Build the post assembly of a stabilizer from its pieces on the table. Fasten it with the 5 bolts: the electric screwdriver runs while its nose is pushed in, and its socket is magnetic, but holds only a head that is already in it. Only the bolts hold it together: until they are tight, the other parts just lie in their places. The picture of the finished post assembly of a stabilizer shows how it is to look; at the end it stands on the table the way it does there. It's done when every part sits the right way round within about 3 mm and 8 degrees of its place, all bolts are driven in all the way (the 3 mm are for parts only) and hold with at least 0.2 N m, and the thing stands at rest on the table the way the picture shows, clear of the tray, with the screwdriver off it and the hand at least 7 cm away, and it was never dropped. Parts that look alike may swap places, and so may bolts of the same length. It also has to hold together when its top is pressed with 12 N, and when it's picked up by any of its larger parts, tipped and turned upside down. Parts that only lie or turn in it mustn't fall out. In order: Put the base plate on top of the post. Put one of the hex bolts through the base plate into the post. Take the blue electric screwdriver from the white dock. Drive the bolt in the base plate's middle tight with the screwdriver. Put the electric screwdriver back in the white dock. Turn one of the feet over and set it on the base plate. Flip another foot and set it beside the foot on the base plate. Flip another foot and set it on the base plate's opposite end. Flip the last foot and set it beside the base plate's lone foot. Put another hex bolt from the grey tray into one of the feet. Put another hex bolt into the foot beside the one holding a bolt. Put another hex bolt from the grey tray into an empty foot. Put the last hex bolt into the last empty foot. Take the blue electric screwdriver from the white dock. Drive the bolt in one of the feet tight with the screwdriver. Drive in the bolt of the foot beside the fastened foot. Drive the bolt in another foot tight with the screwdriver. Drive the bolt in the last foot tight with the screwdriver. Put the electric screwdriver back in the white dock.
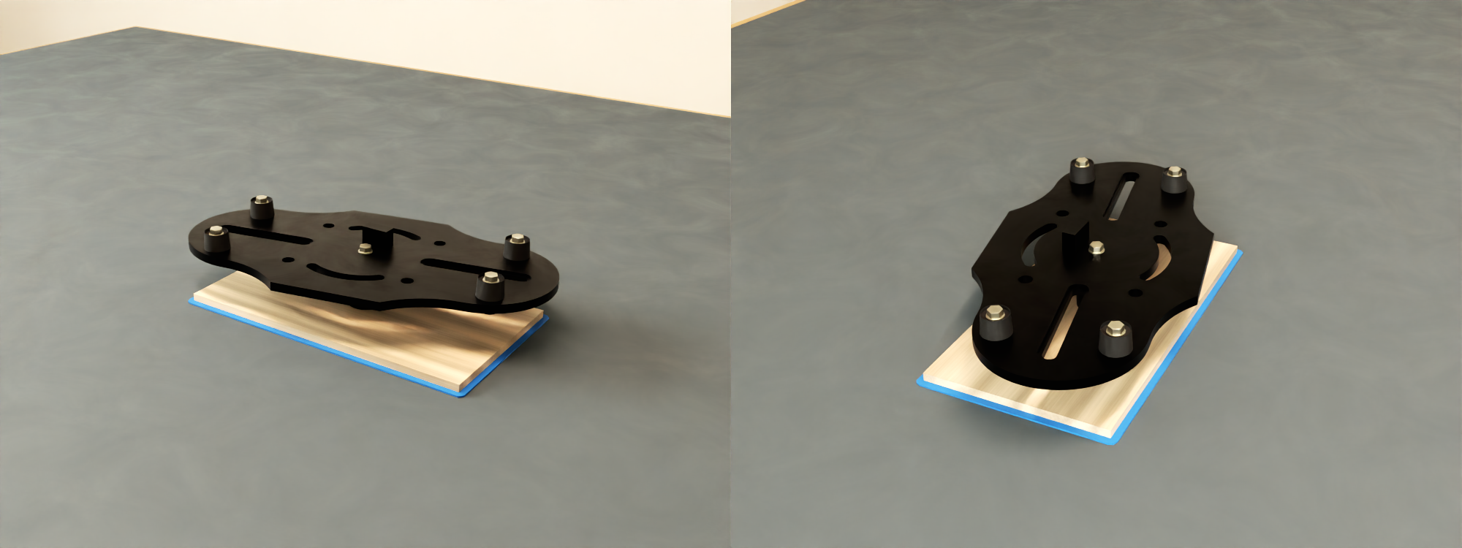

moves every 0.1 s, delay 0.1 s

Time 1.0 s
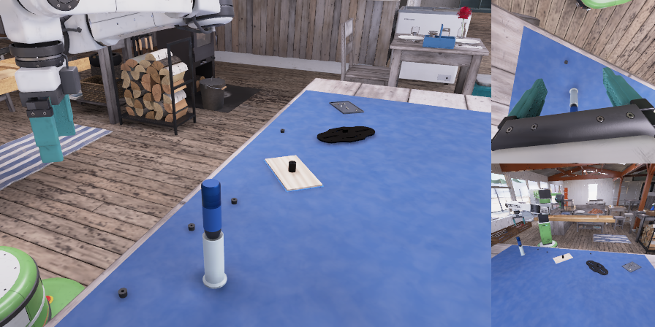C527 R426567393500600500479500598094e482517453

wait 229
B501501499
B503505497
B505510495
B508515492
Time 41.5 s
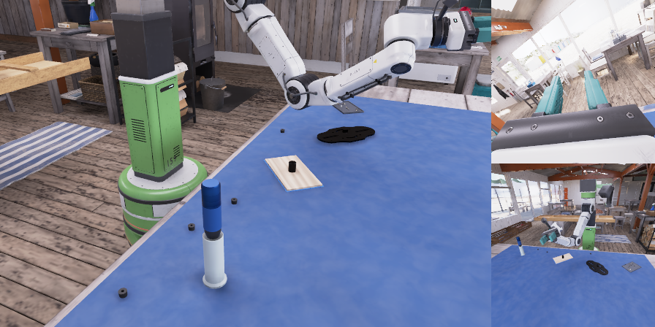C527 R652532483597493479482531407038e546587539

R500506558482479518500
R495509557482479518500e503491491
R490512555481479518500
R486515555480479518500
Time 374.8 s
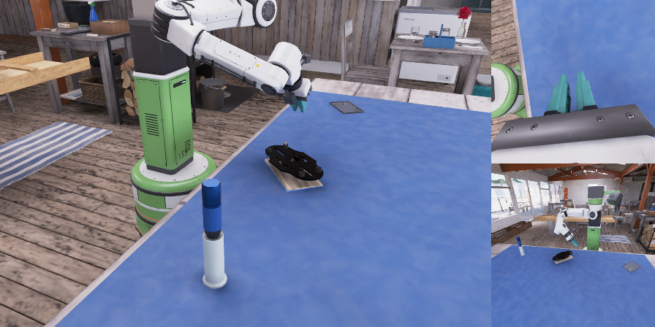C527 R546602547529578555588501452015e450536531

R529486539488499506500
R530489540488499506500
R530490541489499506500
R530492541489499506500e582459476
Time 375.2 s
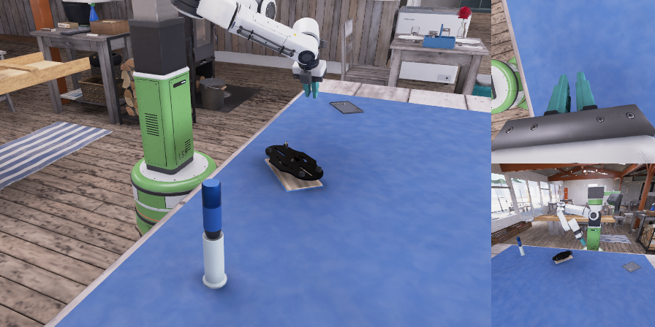C527 R559596564521589541589501454015e467519521

R530494542488499505500e591471480
R531496542488499505500e597487487
R531499542488500506500e600506494
R531499542488500506500e604507507
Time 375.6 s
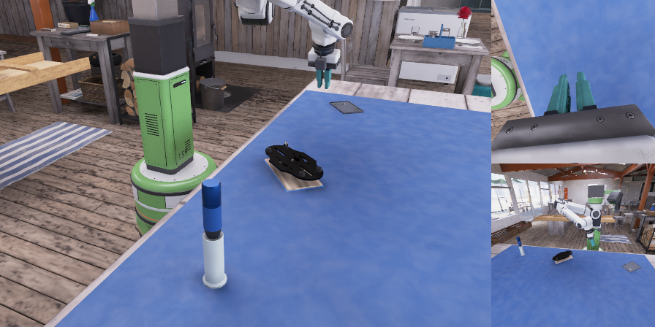C527 R571595581512596525590500456015e505507513

R532501542488500506500
R532503542488499506500
R532505541488499506500
R532506541488499505500
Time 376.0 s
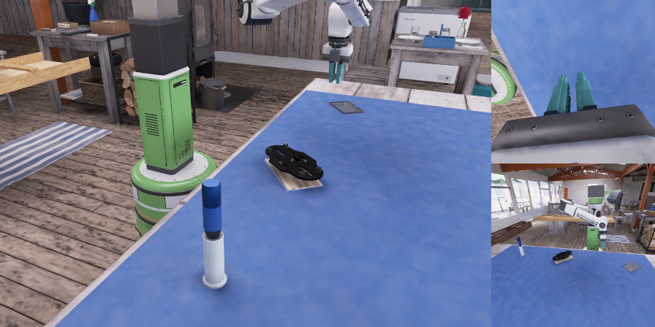C527 R586596600502600505590500456015e557506526

R531509541488499505500
R530510542488499506500
R529512541488499506500
R529514539488499505500
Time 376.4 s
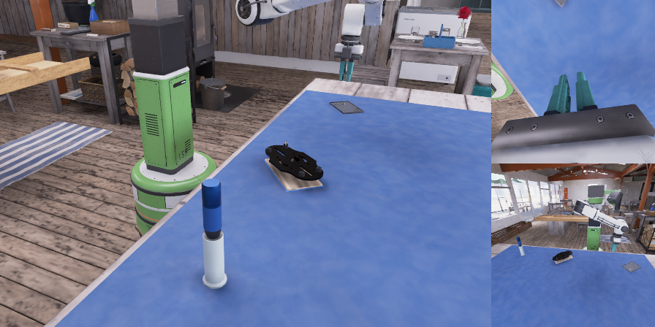C527 R599600617493599488590501457015e585509551

R529517538488498505500
R529519538487498505500
R526523536488499505500
R524528534488499505500
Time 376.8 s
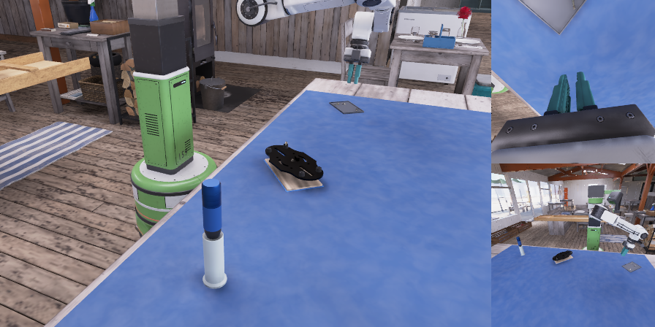C527 R610607631487595472591500459015e597515572

R521530528489499504500
R519529524491499503500
R516526517493499502500
R511523513495499502500
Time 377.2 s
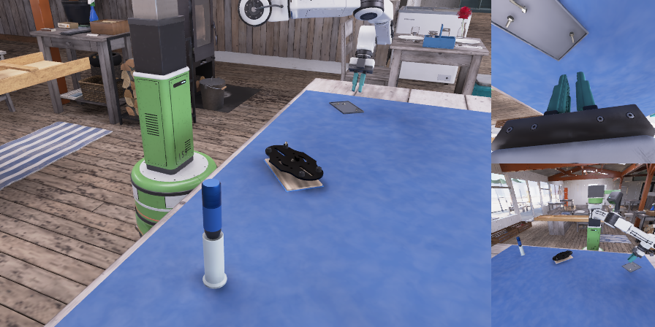C527 R618619643481589458591500460015e603528596

R506519508497499501500
R503514504
R502508502499500500500
hold
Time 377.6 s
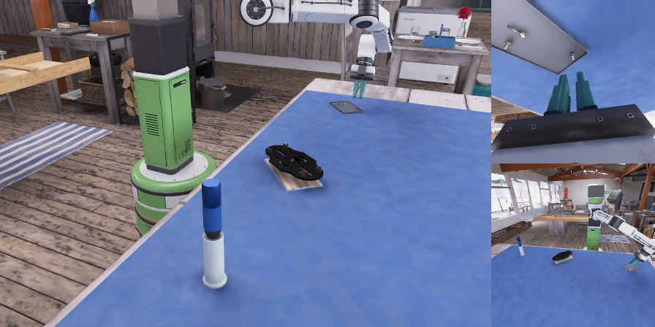C527 R621626646480587454592500460015e604536606

hold
R500500500
R500500500
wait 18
R500500500
R500502499
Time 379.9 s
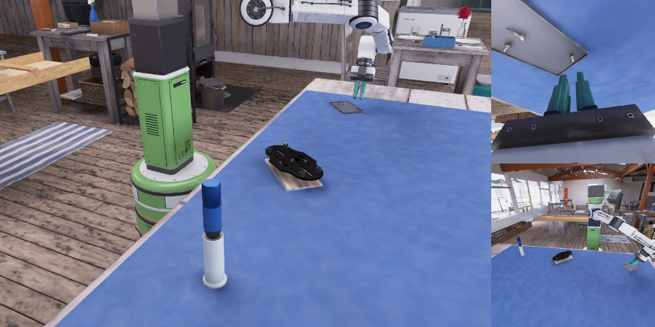C527 R621627646480586454592500460015e603537607

R501505499
R501511498
R500516497
R500519497
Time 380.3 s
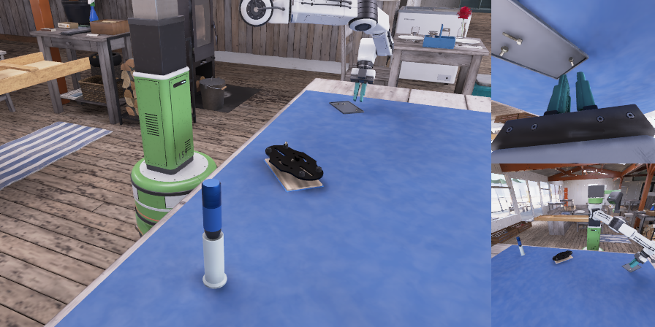C527 R621630646480586454592500460015e603538607

R500518498
R500515499
R500511499
R500507500
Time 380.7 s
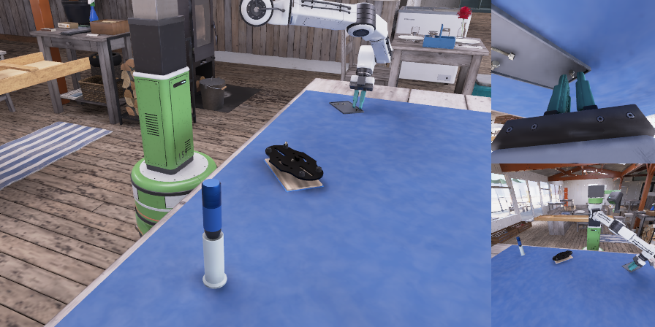C527 R621637645480586454592500460015e603543608

R500504500
R500502500
R500502500
hold
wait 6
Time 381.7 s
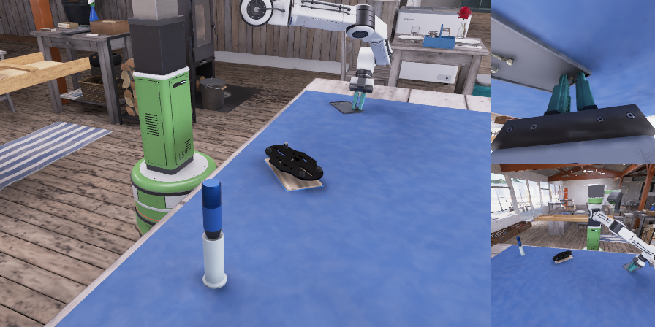C527 R621639645480586453592500460015e603545609

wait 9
R500502500501500500485
hold
hold
hold
hold
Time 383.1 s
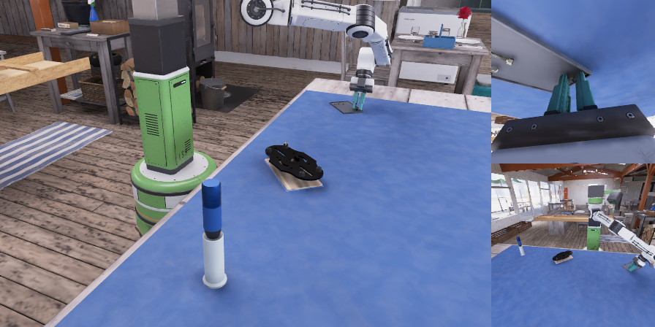C527 R622639645480586454592500460014e603545608

hold
R499502500500500500500
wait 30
R499500500
R499498500
R499494498
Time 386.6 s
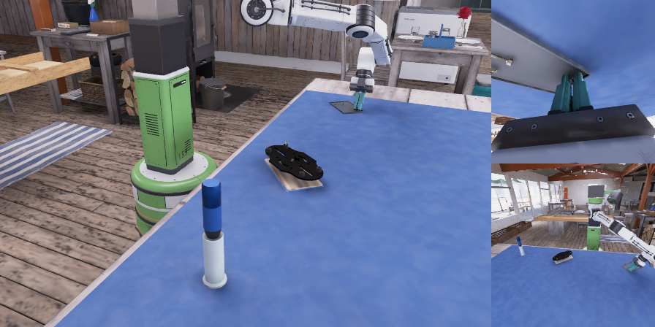C527 R622639645480586454592500460008e603545608

R499489496501501500500
R497485491502501499500
R495482486503501499500
R492479479504502498500
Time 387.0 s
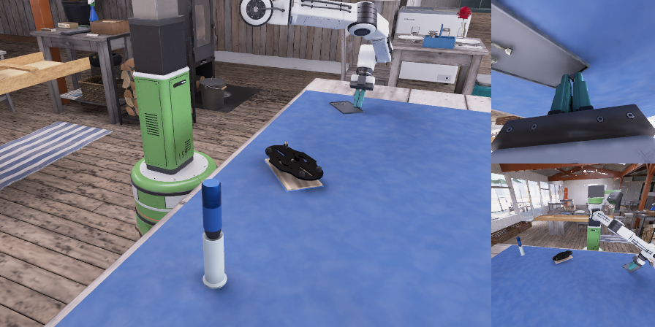C527 R621635643480587455591500459008e603541605

R490477473505502498500
R487478465505502498500
R484480459506503498500
R481482456507503497500
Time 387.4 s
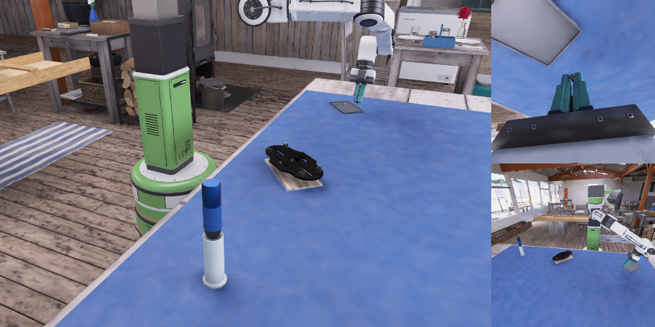C527 R617626632482591462591500457008e602531587

R479484454507503497500
R478487453506503497500
R477489453506503497500
R476491453507502497500
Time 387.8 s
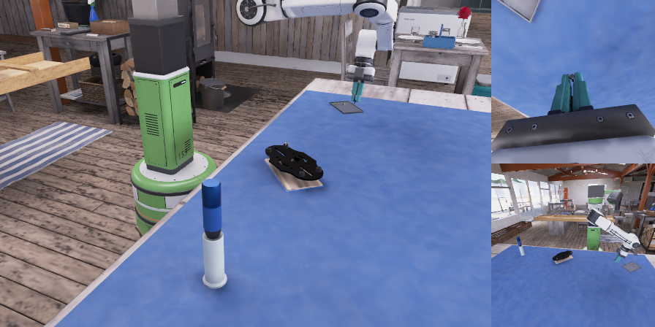C527 R609619613486595472589500454008e594521562

R475494452507502497500
R473495453507503497500
R470494456506503497500
R468494457506503497500
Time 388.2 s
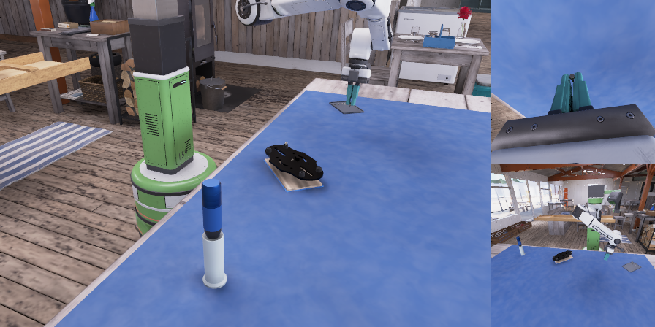C527 R598617593490598482587500451008e577515540

R468496457506503496500e441484461
R467497457507503496500e432494460
R466498458507502496500e423504461
R466499458507503496500
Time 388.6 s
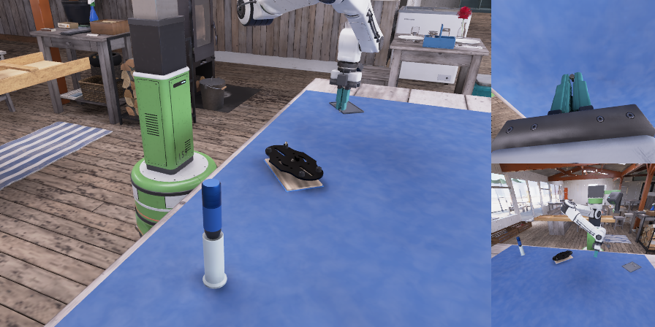C527 R585615575495599491585500447008e552510522

R465500458506503496500
R464499459506503496500
R462499460506503496500e413504494
R462500462506503496500e409513501
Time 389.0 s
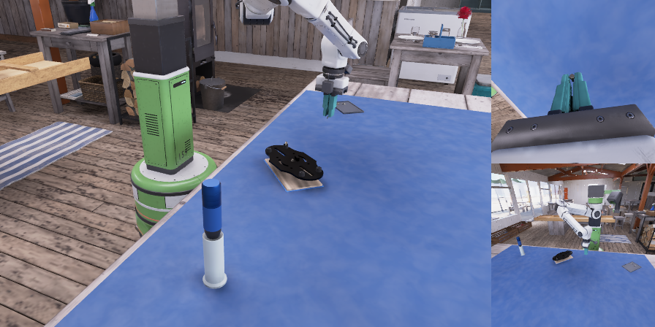C527 R570614558500600501583500444008e518509512

R461501463506503496500
R460502465506502496500
R458502466506502496500
R458503468506503495500
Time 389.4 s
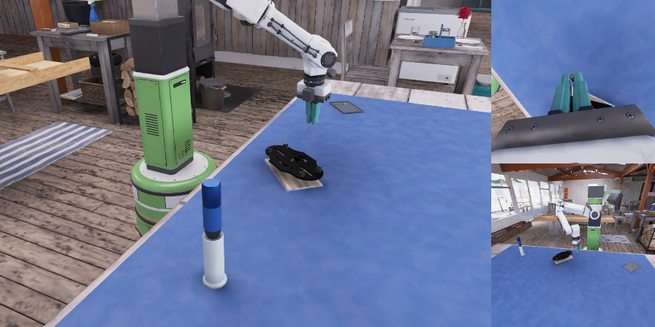C527 R554614542507599510580501441008e483512516

R459503469506503495500
R459505470506502495500
R458508472506502496500
R460511476505502496500
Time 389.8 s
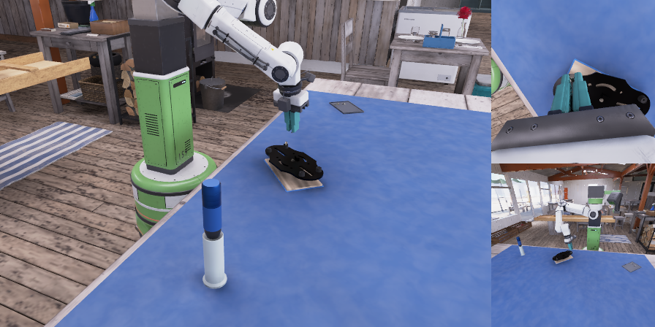C527 R536616529514597519578501438008e457517527

R464511480504502496500
R471510485503502497500
R477510489503501498500
R484509494502501499500
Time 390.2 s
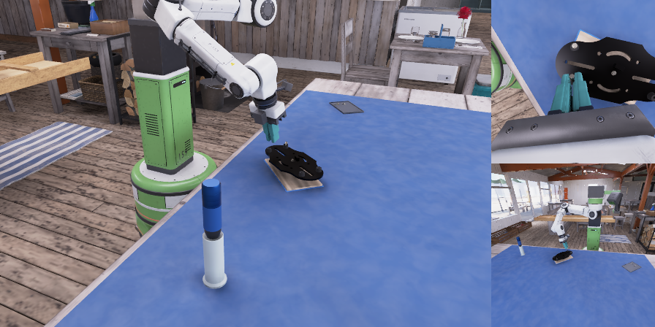C527 R520621520521594525576500435008e443526538

R490507497501501499500
R495504499
hold
hold
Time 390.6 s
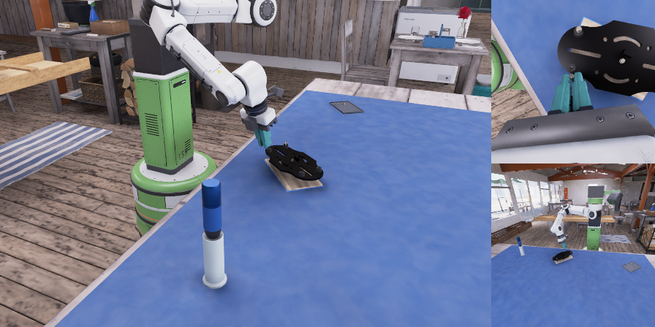C527 R517623519523594527576501434008e441528540

hold
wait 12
R502500502
R504500504
R506501506
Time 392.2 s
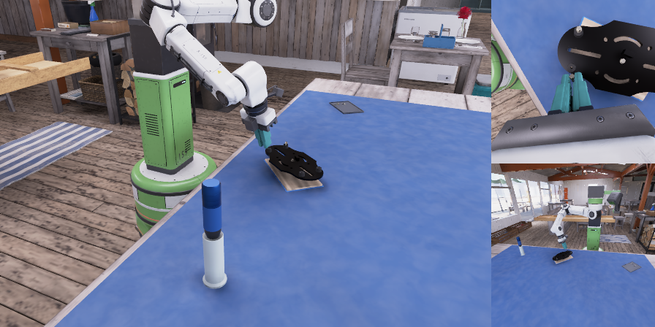C527 R517624520522594527576501434008e441528540

R507502508
R507502508
R506502507
R503503504
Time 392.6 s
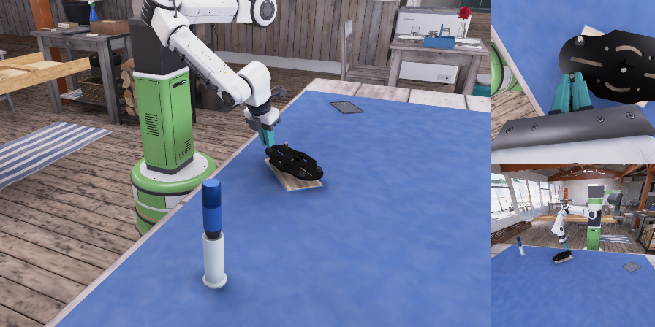C527 R520624522522594527576501435008e442528539

R502503502
hold
R500501500
R499501500
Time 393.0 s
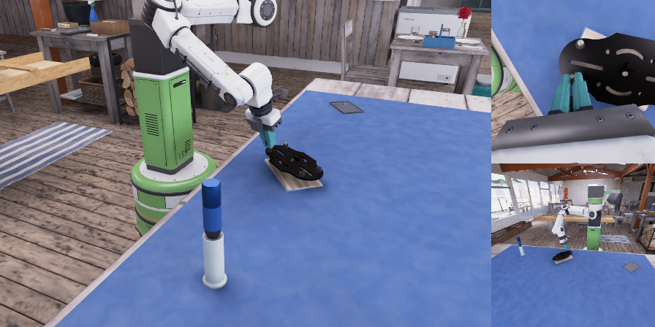C527 R521625523522594527576501435008e443529538

R500502500
hold
R500501501
R500501501
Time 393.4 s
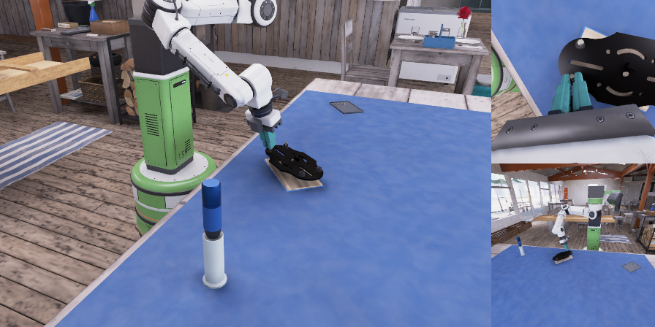C527 R521626523522594527576501434008e443529538

R501501501
R501501501502500498500
R501501501505500496500
R500501500508500493500
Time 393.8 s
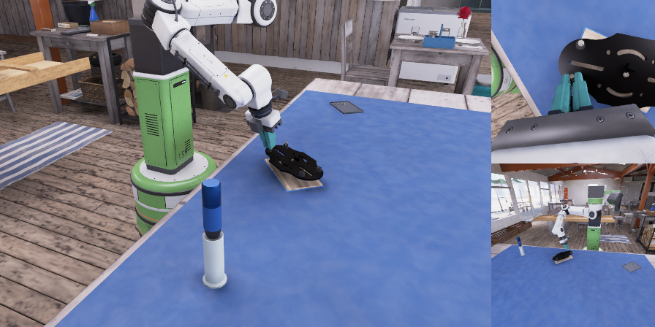C527 R521626524524593528576501435008e443530538

R500500500510500491500
R499500499511500490500
R499500499512500489500
R499501499513500489500
